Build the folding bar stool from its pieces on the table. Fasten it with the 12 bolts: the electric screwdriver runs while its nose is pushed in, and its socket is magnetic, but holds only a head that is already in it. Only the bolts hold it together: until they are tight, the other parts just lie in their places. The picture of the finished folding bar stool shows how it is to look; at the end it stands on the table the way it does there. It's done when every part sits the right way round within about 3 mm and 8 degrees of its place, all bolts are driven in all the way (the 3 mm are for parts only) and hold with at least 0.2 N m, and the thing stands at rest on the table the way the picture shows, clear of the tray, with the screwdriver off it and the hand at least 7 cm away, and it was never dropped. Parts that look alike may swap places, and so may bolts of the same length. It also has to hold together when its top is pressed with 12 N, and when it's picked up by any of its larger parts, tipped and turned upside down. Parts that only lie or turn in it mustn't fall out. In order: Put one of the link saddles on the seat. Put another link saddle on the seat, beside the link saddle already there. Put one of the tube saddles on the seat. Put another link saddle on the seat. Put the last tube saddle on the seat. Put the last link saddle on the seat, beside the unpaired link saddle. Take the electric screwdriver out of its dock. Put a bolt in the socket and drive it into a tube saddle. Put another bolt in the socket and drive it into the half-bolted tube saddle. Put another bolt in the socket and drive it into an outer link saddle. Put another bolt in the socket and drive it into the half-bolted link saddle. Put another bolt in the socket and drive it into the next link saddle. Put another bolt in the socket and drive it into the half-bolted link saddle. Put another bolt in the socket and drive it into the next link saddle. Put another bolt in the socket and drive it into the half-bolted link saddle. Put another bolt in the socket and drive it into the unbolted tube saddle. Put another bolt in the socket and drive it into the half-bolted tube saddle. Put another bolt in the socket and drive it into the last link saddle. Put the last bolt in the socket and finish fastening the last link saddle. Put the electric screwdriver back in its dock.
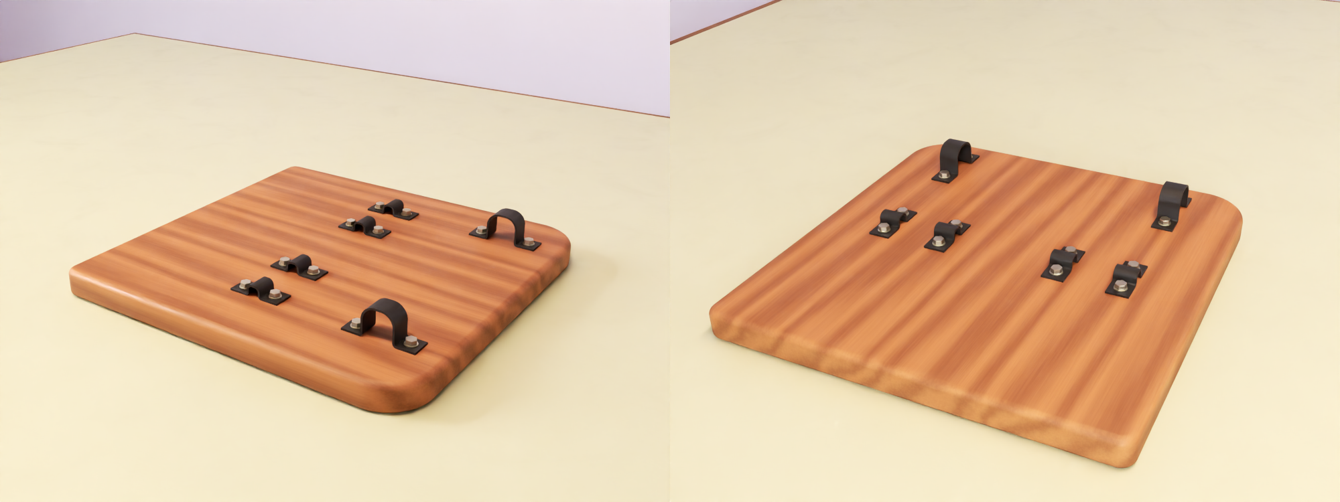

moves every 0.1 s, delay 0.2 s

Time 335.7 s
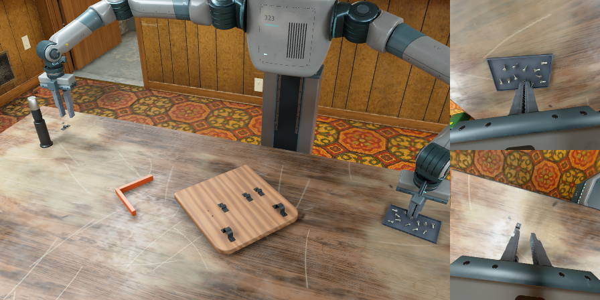C535 R335704605502600500596498472030e393609660 L634716472514595528411500546003e682631513

R496505503
hold
R500500501
R501499501500500500500
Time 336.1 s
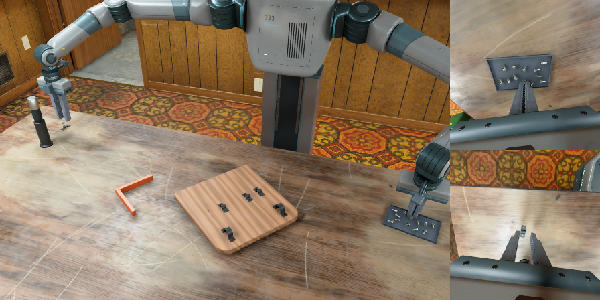C535 R331708606501600500590499456030e392611657 L634716473514595528411500546003e682631513

hold
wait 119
R500502500
R499511500
R497518501
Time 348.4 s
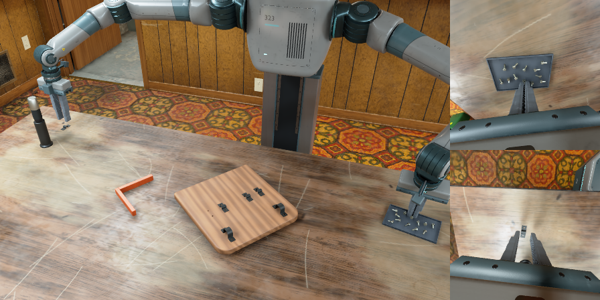C535 R331708606501600500590499456030e392611657 L634716473514595528411500545003e682631513

R496522502
R497520502
R498516502
R501511501
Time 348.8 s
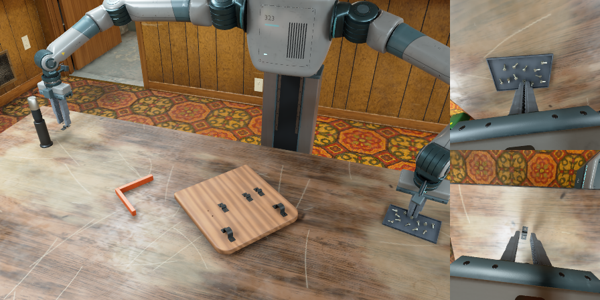C535 R329713606501600500590499456030e392612655 L634716473514595528411500545003e682631513

hold
hold
hold
hold
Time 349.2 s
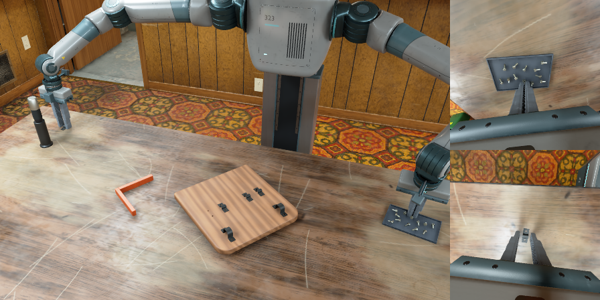C535 R329717607501600500590499456030e391614653 L634716473514595528411500545003e682631513

R500499500500500500471
hold
hold
R501499501
hold
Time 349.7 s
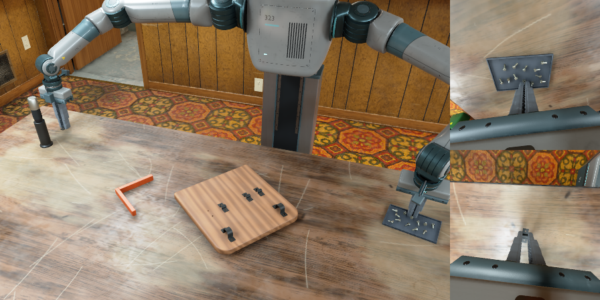C535 R329717607501600500590499456015e391614652 L634716473514595528411500545003e682631513

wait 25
R502492499
R505480498
R510465492
R518453485500499500500
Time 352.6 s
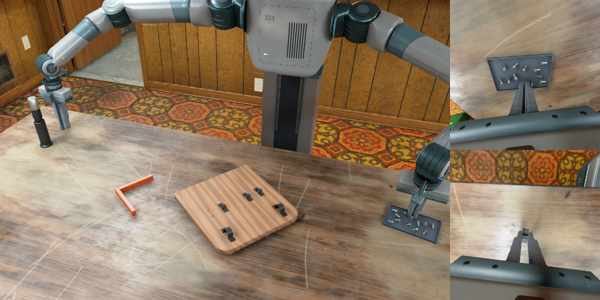C535 R329717607501600500590499456016e391614652 L634716473514595528411500545003e682631513

R529454475500495500500
R541464467500487500500
R551478460500477500500
R556488454500467500500
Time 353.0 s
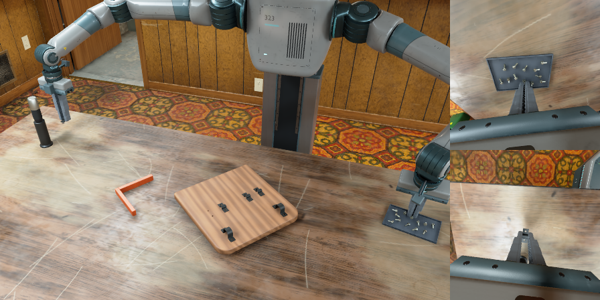C535 R335704602500600500591500458016e392610658 L634716473514595528411500545003e682631513

R559494451500461499500
R559497449500457499500
R560499450500455499500
R561499450500454499500
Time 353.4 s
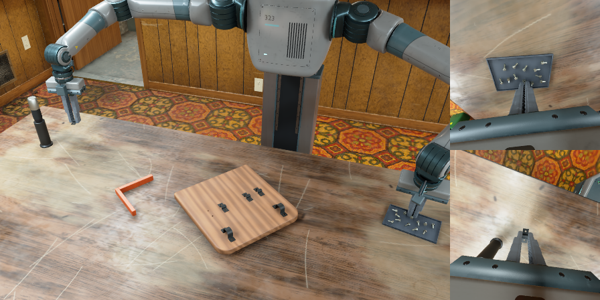C535 R351701588500600500599500490016e393609659 L634716473514595528411500545003e682631513

R562499450500454499500
R561498450500454499500
R559498450499454499500e494507463
R557499451499454500500
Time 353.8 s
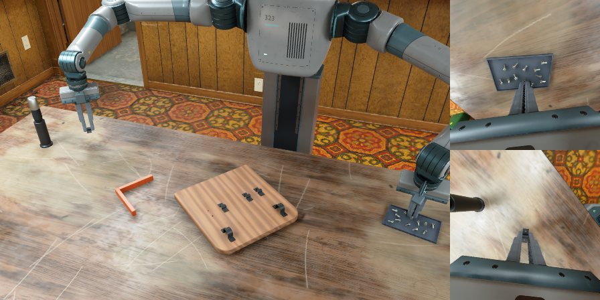C535 R368701572500600501593499537016e391611652 L634716473514595528411500545003e682631513

R557499451499454500500
R558499451499454500500
R559499451500454499500e498509449
R560499451500455499500
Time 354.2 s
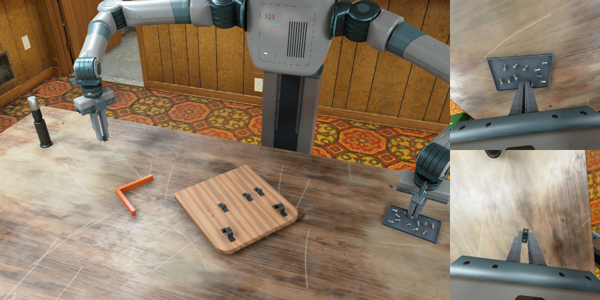C535 R385701557500600501565500576016e389613642 L634716472514595528411500545003e681630513

R559500452500455500500
R559500453499455500500
R558500453499454500500e506508440
R558499452499454500500
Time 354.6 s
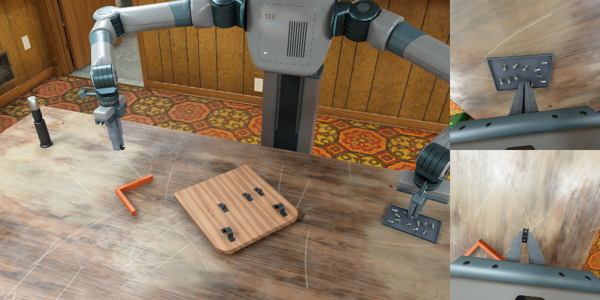C535 R403701542500600501523499597016e389616626 L634716472514595528411500545003e681630513

R558498451500454500500
R558496450500454500500
R558497450500454500500
R559498451499454500500
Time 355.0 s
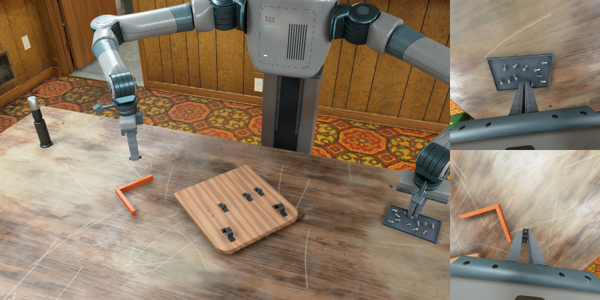C535 R420701527500600501475499597016e391619608 L634716472514595528411500545003e682631513

R560498451499455500500
R561498452499455500500e531502434
R561498452499454500500
R559498452499454500500
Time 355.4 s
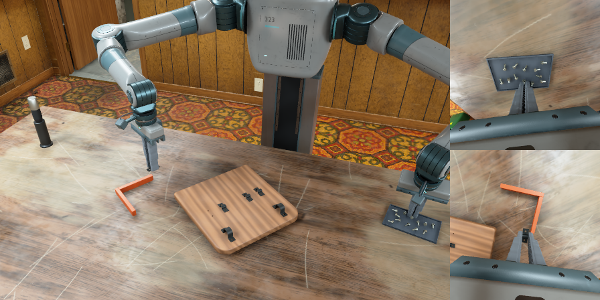C535 R437701512500600501433499574016e397621588 L634716472514595528411500546003e682631513

R558499452499454500500
R557499451499454499500
R557498451499454499500
R557498451499454500500
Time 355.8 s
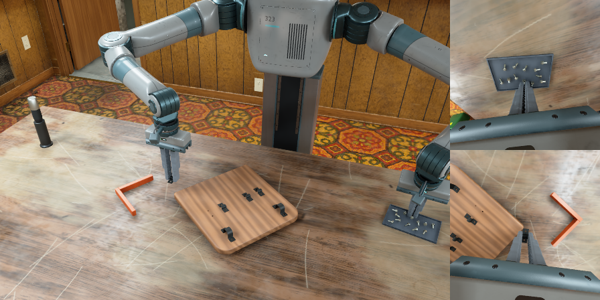C535 R455700497500600500406500535016e407621569 L634716472514595528411499546003e682631513

R554499453499454500500
R549502457499454500500
R540505464499458500500
R531508473499464500500
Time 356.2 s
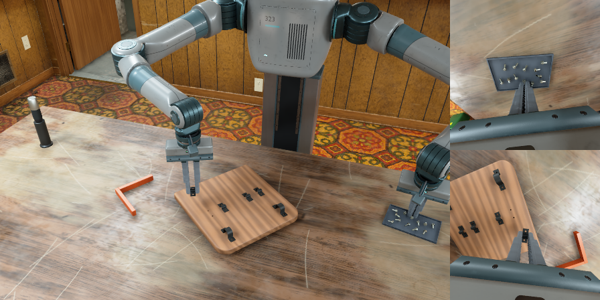C535 R472700481500600501401500487016e421622552 L634716472514595528411499546003e682631513

R522509482499473500500
R514507489499482500500
R508504495
hold
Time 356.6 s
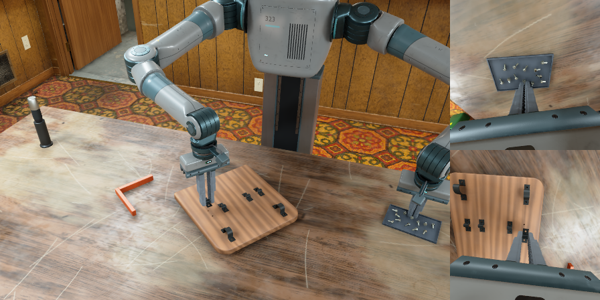C535 R481703473500600500412500452016e432623543 L634716472514595528411499546003e682631513

hold
hold
hold
hold
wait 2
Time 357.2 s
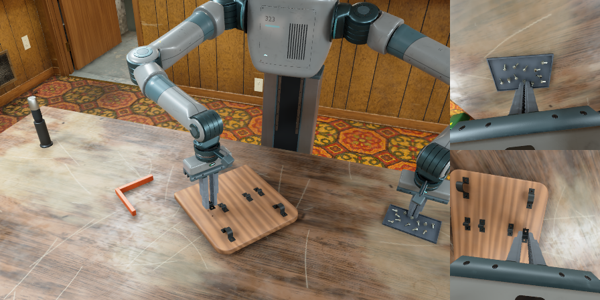C535 R483704472500600500415500447016e434623541 L634716472514595528411499545003e682631513

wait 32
R500503501
R500509501
R500514501
R500516501
R500515501
R500514501
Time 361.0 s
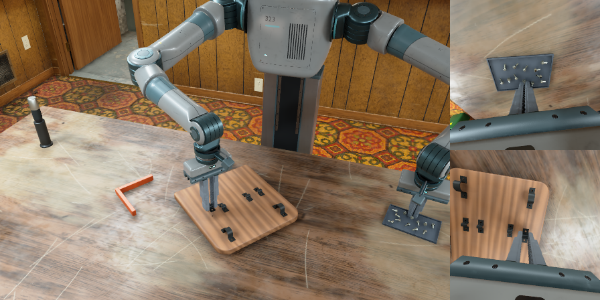C535 R483706472500600500415500447016e435625541 L634716472514595528411499545003e682631513

R500511501
R499509501
R499506501
hold
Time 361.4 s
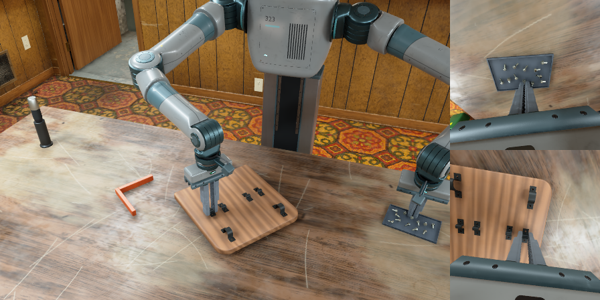C535 R483711471500600500415500447016e436627541 L634716472514595528411499545003e682631513

hold
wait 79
R500500502500500500515
R500500502500500500512 L501498501
L501497500
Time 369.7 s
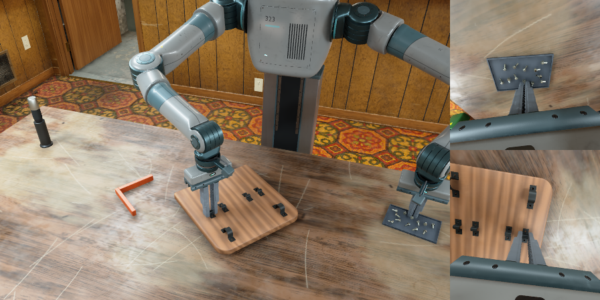C535 R483712471500600500415500447016e436628541 L634716472514595528411499545003e682631513

R500496501 L501494500
R500492501 L500492501
R500485500 L500489501
R499478501 L500488501
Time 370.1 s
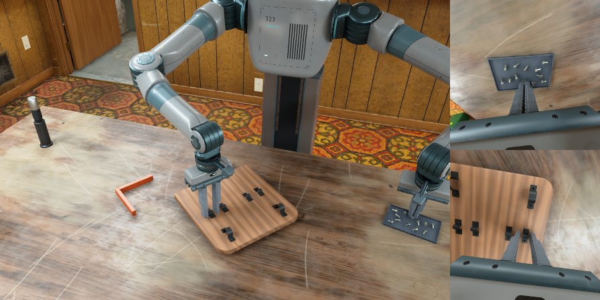C535 R483712472500600500415500447028e436628541 L635716472514595528411499545003e682631513

R498470501 L499486501500499500500
R495462503e495477500 L499485501500497500500
R487455508 L497484502500491500500
R477449516 L496483503500483500500
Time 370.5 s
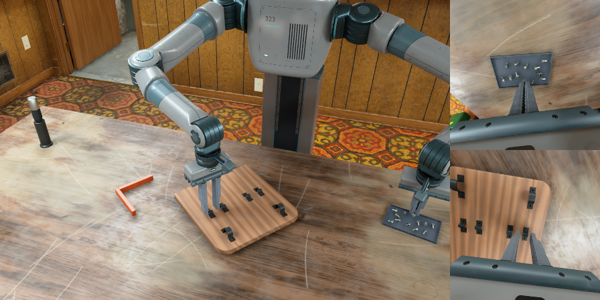C535 R483707472500600500415500447028e435625541 L635713472514595528411500545003e683630514

R462453525500499500500 L492483504500473500500
R450462532500498500503 L488482504500466500500
R441471537501497500500 L483484503500461500500
R438476539501497500503 L480486503500459500500
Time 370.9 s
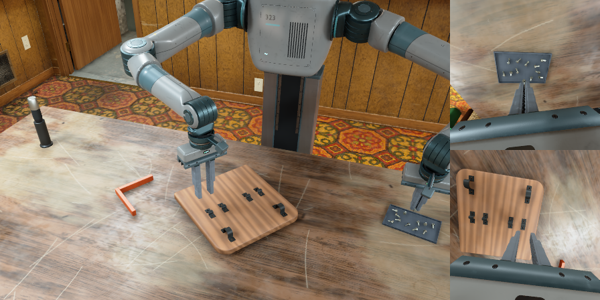C535 R479695474500600499415500447028e429617545 L634709472511595529407500536003e684627514

R438478540501496500500 L478488503500458500500
R438480541501496500503 L477490503500458500500
R438481541501496500500 L476491502500458500500
R437481542500496500503 L475492501500458500500
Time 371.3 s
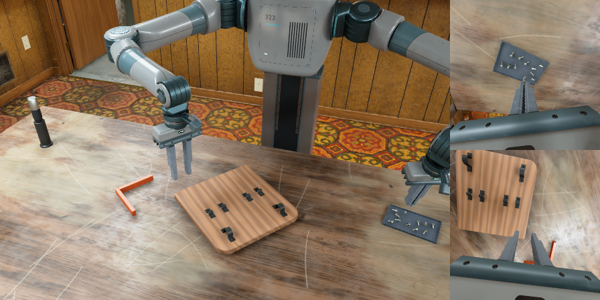C535 R460685486500600500417500444034e414612558 L628704473497595531400500492003e686626516

R436481542500496500500 L476494501500457500500
R436482542500496500503e470489554 L476494501500457500500
R435482542501496500500 L477495500500457500500
R435482542501496500504 L477495500500458500500
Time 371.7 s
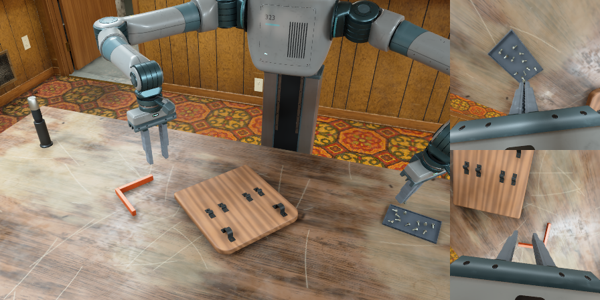C535 R441679498500600499419500441040e403609575 L621702474485595527413500450003e688626519

R435483542501496500500 L477497500500458501500
R434483541500496500503 L478497499500458501500
R434482540500496500500 L478496499500458501500
R434482541500496500503 L478496499500458500500
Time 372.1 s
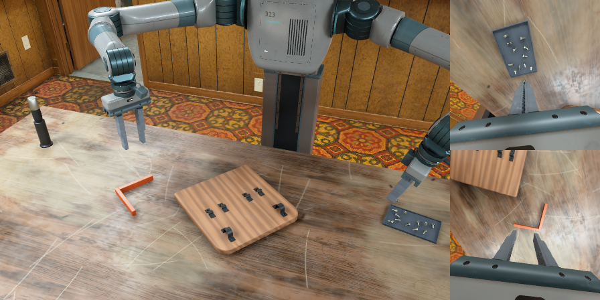C535 R422674510500600500422500437047e395606592 L614701473475595518443501418003e690624521

R435481542500496500500 L479496499500457500500
R435482544501496501503 L480497498500457500500
R436482544500496501500 L481497498500457501500
R437482544500496501503 L481497498500458501500
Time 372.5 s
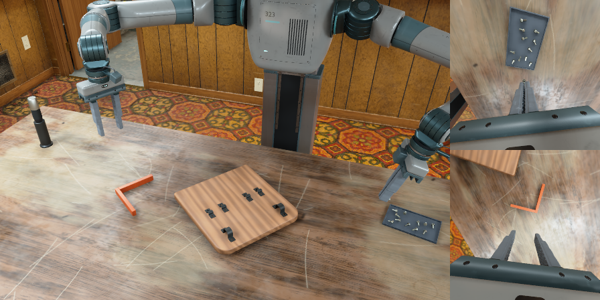C535 R402669523501600499425500434053e390605608 L608700473470595505484500401003e692623524

R438482543500496500500 L482497498500458501500
R438483542500496500503 L483497498500458501500
R437484541501496500500 L484497498500458500500
R435484540501496501500 L484497498500457500500e487511484
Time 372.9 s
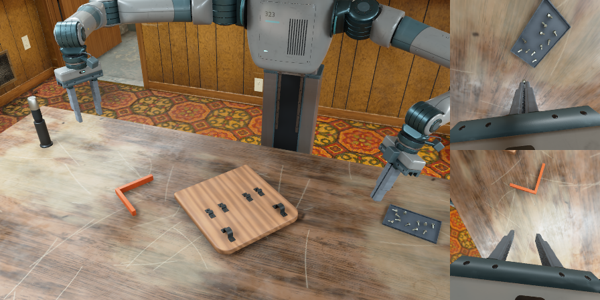C535 R383664536500600499428500431059e389604621 L602700472471595492528500404003e692624524

R435484541501496501500e500498517 L484497499500457500500
R435484541500496501500 L484497499499457500500e480515478
R435484542500496501500e500494510 L485496500499458500500
R435487542500496501500 L486498501500458500500
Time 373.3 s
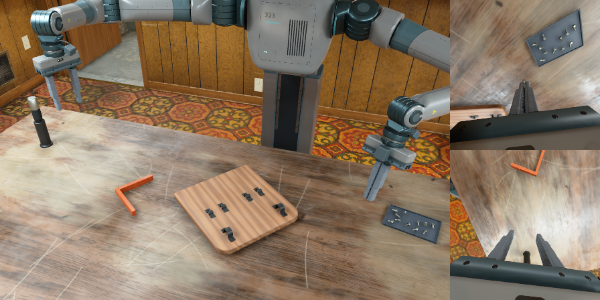C535 R364659548501600500431500428062e388604629 L597699471478595480567500425003e689627521

R435490542500496501500 L486497501501457500500
R437495541500496501500 L486498502502457499500
R441499538 L487498503506457499500
R447502534501498501500 L487499503510458499500
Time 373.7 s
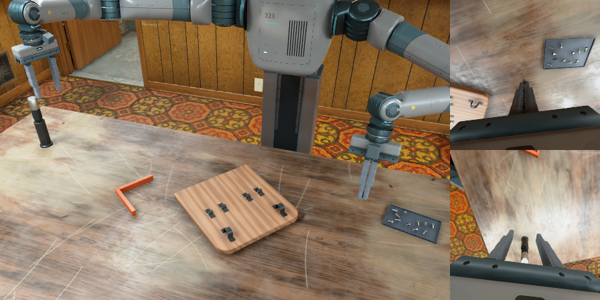C535 R344655560501600499434500425062e388602631 L592698471489595472592500461003e682631514

R458505528 L488499503514458500500
R469508521501499502500 L488499504517458502500
R481509514 L488499505518458504500
R490508508 L487499506518457506500
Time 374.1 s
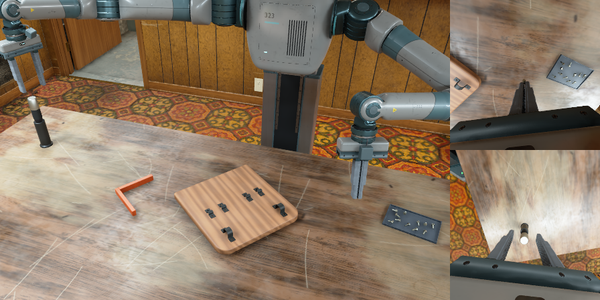C535 R327656571502600499436500423062e388602628 L588698472501598478600500504003e670637506

R497505504500500501500 L486500507517458509500e488510492
Re500500497 L486500508516458510500
L486500507515458513500e503509503
Re500495497 L486499508514458514500
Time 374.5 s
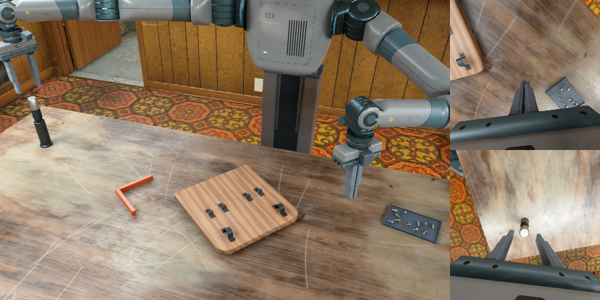C535 R322659574500600500437500423062e388602627 L584698473502600498588499547003e663640503

L486501508512458516500
L486500508510458517500
L486500507508459518500
L486500507507460519500
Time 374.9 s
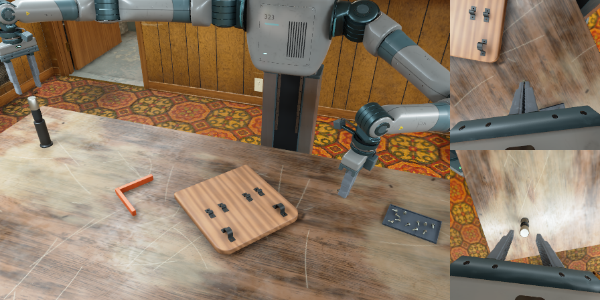C535 R322659574500600500437500423062e388602627 L580698475489599510564499577003e665642504

L485500506506467520500
L486500505504475520500
L486500503503484520500
L487500502502491520500
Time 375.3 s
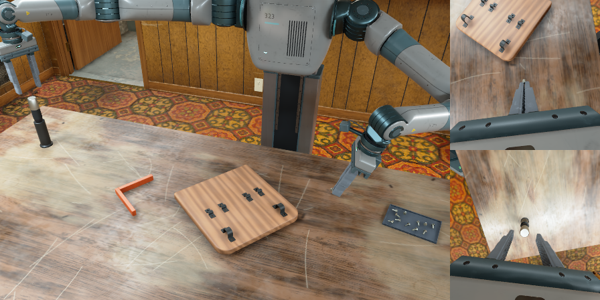C535 R322659574500600500436500423062e388602627 L576699477468594509526500597003e673645512

L488500501502496520500
L488500501501499520500
L490500501501500520500
L490500501501500520500
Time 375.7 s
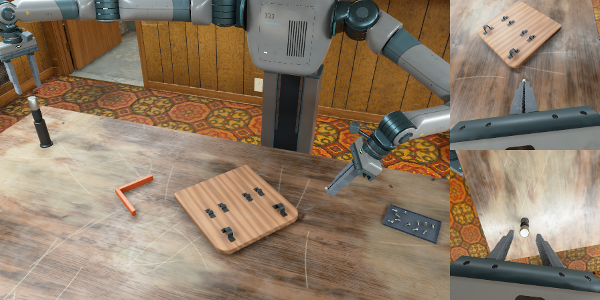C535 R322659574500600500436500423062e388602627 L570699479446584505508499600003e680647519

L491501502501500520500
L492501501501499520500
L493501501501499519500
L494500501501499518500
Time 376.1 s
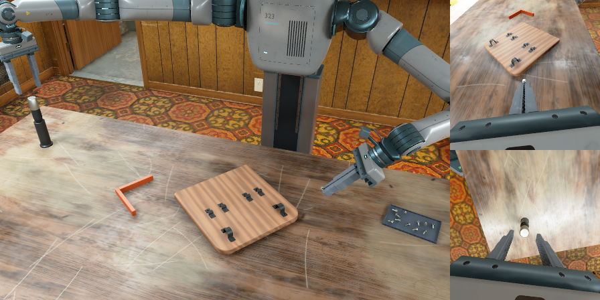C535 R322659574500600500437500423062e388602627 L567699479430571507509499600003e683650525

L494500501501500515500
R501499501 L495500501500500511500
L497500500500500507500
L498500500
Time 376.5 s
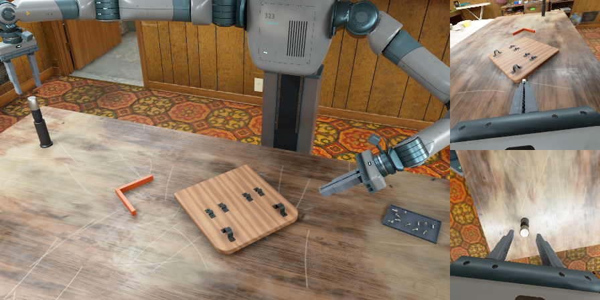C535 R322659574500600500437500423062e388602627 L565700479418556507508499600003e684654530

hold
hold
hold
hold
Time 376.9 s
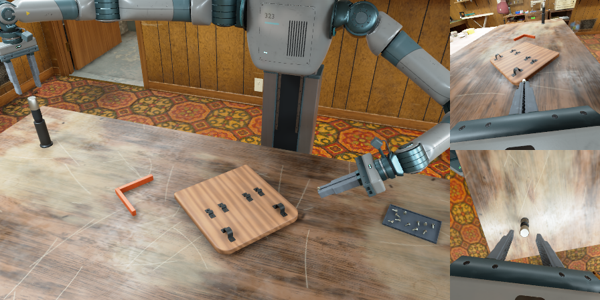C535 R322659574500600500437500423062e388602627 L563700479415551507508499600003e684657531

hold
hold
hold
hold
hold
hold
L501499501
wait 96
R501504501
R500513501
R499525502
R498535502
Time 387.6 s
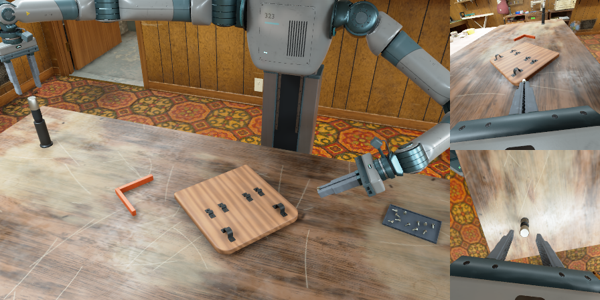C535 R322660574500600500437500423062e388602627 L563700479414551507508499600003e684657531

R499543503
R501547503
R502544502
R502539502
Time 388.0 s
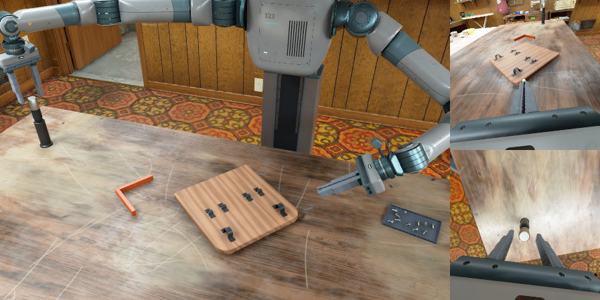C535 R321670575500600500437500423062e388605627 L563700479414551507508499600003e684657531

R502530501
R501522501
R501513501
hold
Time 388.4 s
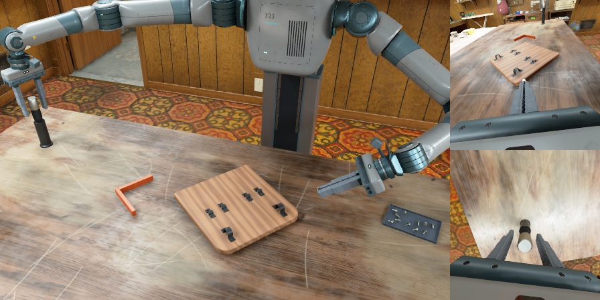C535 R321682575500600500436500423062e388609627 L563700479414551507508499600003e684657531

hold
hold
R501499501500500500460
R501499501500500500460
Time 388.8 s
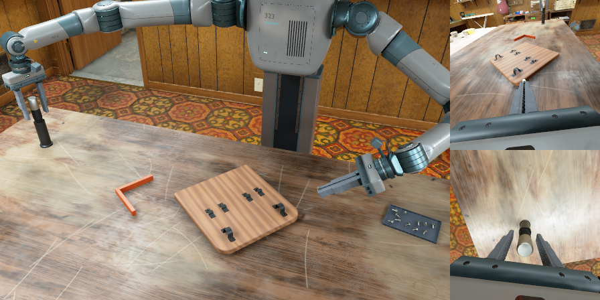C535 R321685575500600500436500423062e388611627 L563700479414551507508499600003e684657531

R501499500500500500460
R501499500500500500490
R501499500500500500490
R501499500500500500490
hold
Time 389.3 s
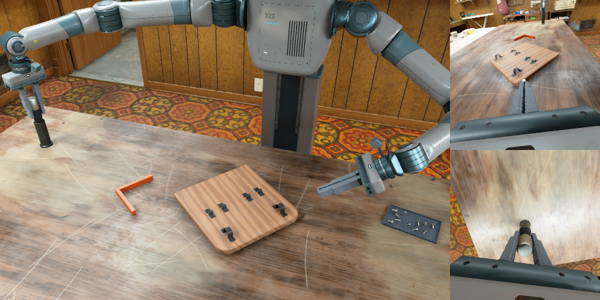C535 R321685575500600500436500423032e388611627 L563700479414551507508499600003e684657531

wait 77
R501490500
R502476500
R502457500
R503438501
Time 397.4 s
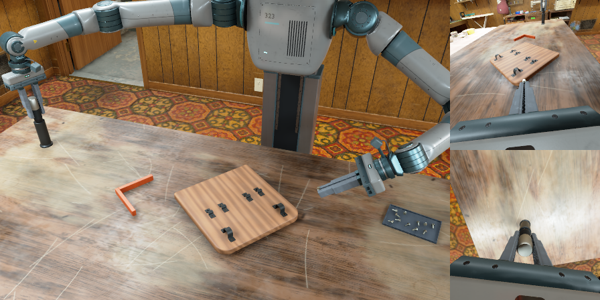C535 R321685575501600500436500423032e388611627 L563700479414551507508499600003e684657531

R503428501
R503424500
R514432496
R531445490
